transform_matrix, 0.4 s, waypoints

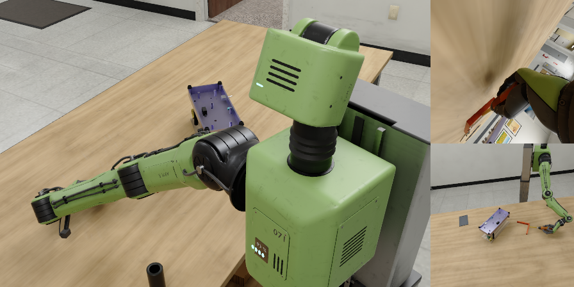R 114 -692 46, -97 14 -20, -6 -93 -37, 20, tips 16 28 124, 24 63 125, 7 65 125, -10 43 56. Base. Camera 481 327 937, -50 -64 -58, -77 63 -4
matrix: 0.237 -0.057 -0.970 0.114 0.351 -0.926 0.141 -0.692 -0.906 -0.374 -0.200 0.046; gripper: 0.020; thumb: 0.016 0.028 0.124; index: 0.024 0.063 0.125; middle: 0.007 0.065 0.125; ring: -0.010 0.043 0.056
base: 0.000 0.000 0.000

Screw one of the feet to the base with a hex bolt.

matrix: 0.236 -0.058 -0.970 0.113 0.350 -0.926 0.141 -0.692 -0.906 -0.373 -0.198 0.045; gripper: 0.006; thumb: 0.017 0.057 0.113; index: 0.022 0.049 0.120; middle: 0.005 0.049 0.117; ring: -0.010 0.042 0.056
